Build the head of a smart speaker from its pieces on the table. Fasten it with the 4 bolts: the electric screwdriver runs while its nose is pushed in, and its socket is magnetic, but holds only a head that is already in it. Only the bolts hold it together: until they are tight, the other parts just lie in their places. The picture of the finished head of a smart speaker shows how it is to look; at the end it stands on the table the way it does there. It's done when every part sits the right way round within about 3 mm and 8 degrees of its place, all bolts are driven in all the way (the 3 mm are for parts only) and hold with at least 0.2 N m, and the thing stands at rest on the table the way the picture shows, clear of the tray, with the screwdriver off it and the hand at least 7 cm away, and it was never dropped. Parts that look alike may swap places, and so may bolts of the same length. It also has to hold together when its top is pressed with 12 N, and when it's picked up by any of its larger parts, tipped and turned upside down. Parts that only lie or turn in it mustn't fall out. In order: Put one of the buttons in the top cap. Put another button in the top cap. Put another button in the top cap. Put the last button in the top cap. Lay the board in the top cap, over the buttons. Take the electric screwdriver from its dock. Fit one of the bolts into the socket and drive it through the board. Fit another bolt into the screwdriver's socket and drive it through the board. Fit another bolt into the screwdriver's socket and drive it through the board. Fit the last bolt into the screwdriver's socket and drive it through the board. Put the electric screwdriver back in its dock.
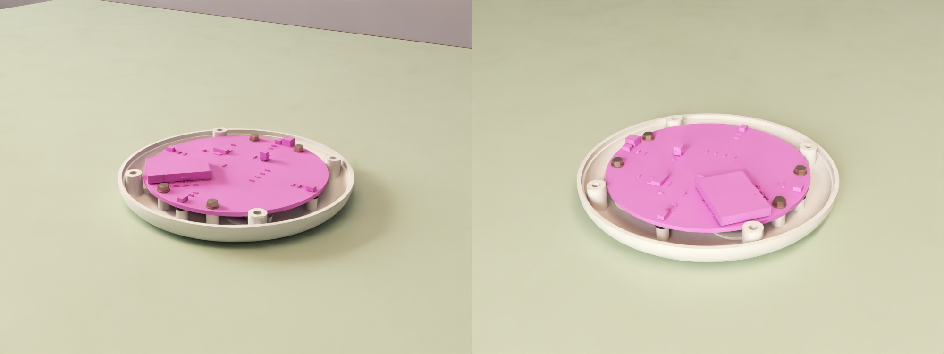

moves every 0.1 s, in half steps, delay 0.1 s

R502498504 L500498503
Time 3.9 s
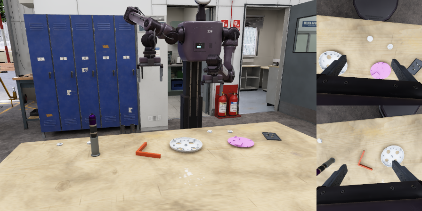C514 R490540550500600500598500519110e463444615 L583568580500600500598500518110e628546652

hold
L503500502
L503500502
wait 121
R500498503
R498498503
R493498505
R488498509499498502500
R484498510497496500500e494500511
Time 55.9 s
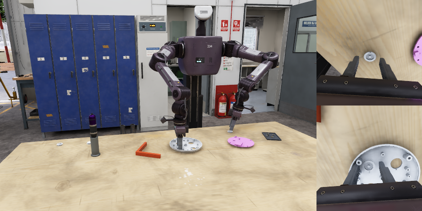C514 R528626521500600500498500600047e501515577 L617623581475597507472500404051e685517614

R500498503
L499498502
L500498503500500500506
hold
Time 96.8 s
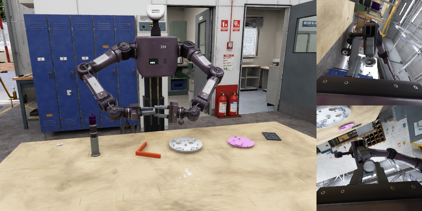C514 R494581547598500519482472594028e389528590 L494581546401493512505402479039e593539603

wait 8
R500498503500500500515
R500498503500500500512
hold
hold
hold
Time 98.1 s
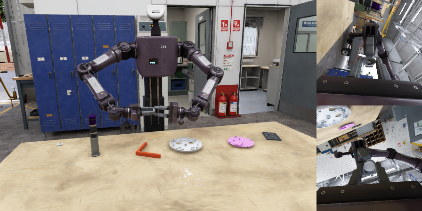C514 R494581547598500519482472594039e389528590 L494581546401493512505402478032e593539603

hold
R500498503 L503498502
R489500501 L513498500
R474500497 L526500500501500496500
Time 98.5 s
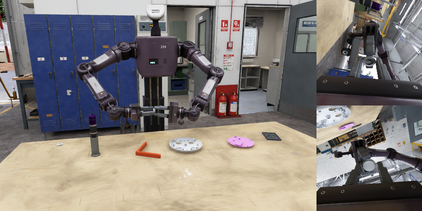C514 R494580547598500519482472594040e389528591 L495581546401493512505402478032e594538603

R451502494498500503500 L541510497511500483500
R431504494494500508504 L551520494522500469500
R411514496484500518500 L552528495533498455500
R399522502473498527500 L549532496539494444500
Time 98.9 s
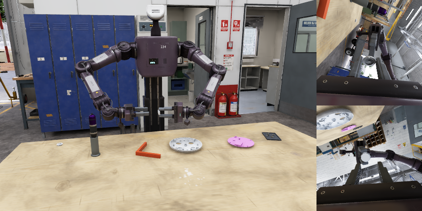C514 R484581545598503519483474595040e386524592 L503584545401504511492405470032e598534603

R394526506468494534500e475430506 L549536496541488441500
R392528504467492535505 L549536496540482440500
R390528500469492536500 L552536495537478440500
R390526500468490538500 L554534496534474440500
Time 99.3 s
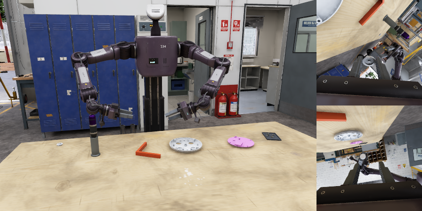C514 R461587545594530518484492598046e379510595 L513591543410543510460429441032e603523601

R389524502469486539500 L553530494531470441500
R388524503470484538500 L553530494530466442500
R388526503472482539500 L553530494525462443500
R388526503473482540500 L554528496520460442500e478474473
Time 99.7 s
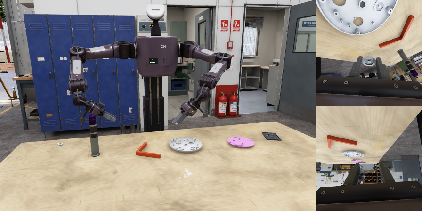C514 R436593545580558515476509597046e376503600 L525599541435576507453468418032e603516599

R389524505473480540500 L557528496517456442500
R391524506475478539500 L556528493513454444500
R390526507476478540500 L556534493506454447500
R388526506481478541504 L552540495501458450500
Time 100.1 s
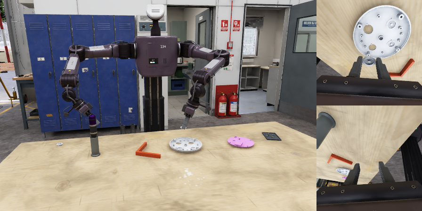C514 R411599546558581511458518589046e374500604 L537606540471596503476496403032e598512593

R385524507482476542500 L538550497500468464500
R384524503482474542500 L522554497499480479500
R383522500483474540500 L512542501
R386520499486474540500 L503522502
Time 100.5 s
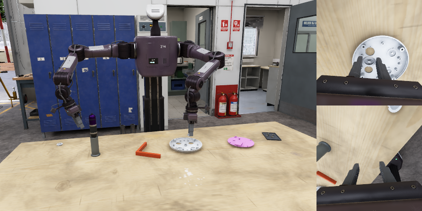C514 R382605547526596505436513575050e372500609 L546617538500600500501500400032e590516589

R402524499489478537500 L500512503500500500500
R422530499491482531500 L500510503
R454532497495490519500 L500506503
R483526499498496509503 L500504503
